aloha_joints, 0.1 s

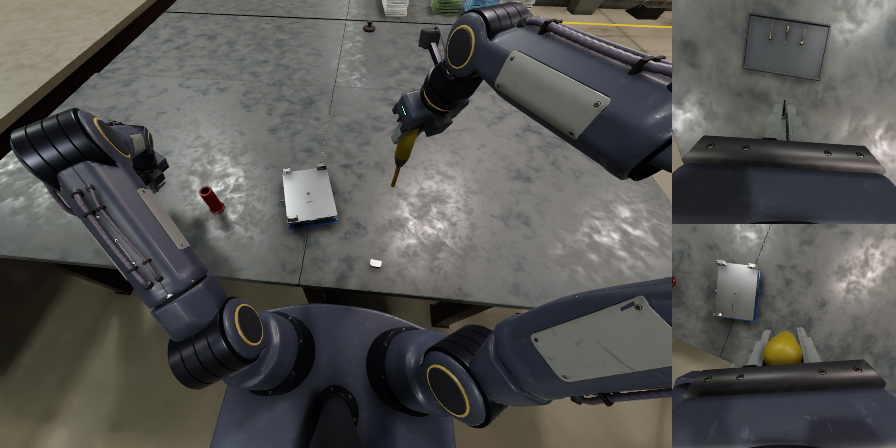R joints -30 12 -4 91 -17 62 -1, 478 -91 341, 35 20 -92, 48 -88 0, 34. L joints 28 41 -17 69 -28 43 48, 477 637 72, 5 38 -92, 95 -30 -7, 6. Torso joints 453. Base. Camera 40 9 690, 51 5 -86, 11 -99 0
[0.493, 0.720, -0.305, 1.210, -0.480, 0.752, 0.843, 0.06, -0.517, 0.209, -0.074, 1.586, -0.294, 1.084, -0.014, 0.31, 0.453, 0.000, 0.000, 0.000]

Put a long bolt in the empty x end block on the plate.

[0.441, 0.713, -0.267, 1.197, -0.416, 0.885, 0.867, 0.00, -0.517, 0.207, -0.073, 1.585, -0.294, 1.086, -0.014, 0.00, 0.453, 0.000, 0.000, 0.000]
